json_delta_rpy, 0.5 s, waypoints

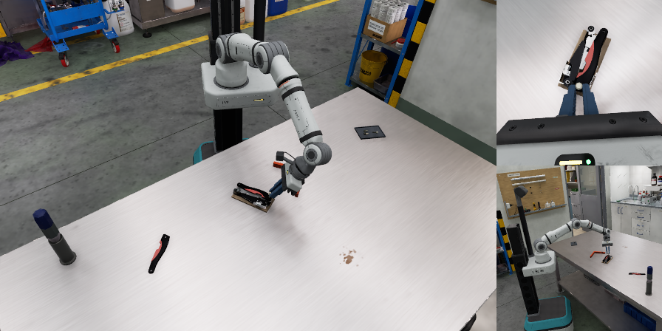R 727 65 53, -9 -55 -83, -98 18 -1, 11. Base. Camera 1509 -167 979, -70 13 -70, 16 99 2

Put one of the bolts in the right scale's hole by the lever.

{"arm": {"position": {"x": 0.3, "y": 1.5, "z": -1.5}, "rotation": {"roll": -0.1, "pitch": -0.3, "yaw": 0.0}, "grip": 0.00}}
